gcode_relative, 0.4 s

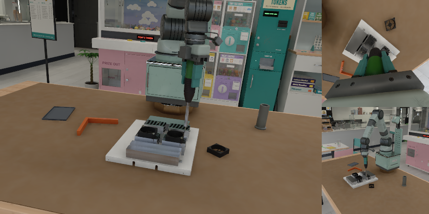R 377 94 232, 0 0 -100, 67 74 0, 37. Camera 1210 152 428, -93 -17 -33, -20 98 7

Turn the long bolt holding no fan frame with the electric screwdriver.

G91 G1 X-0.4 Y0.1 Z0.0 A0.0 B0.0 C4.9 S0.0
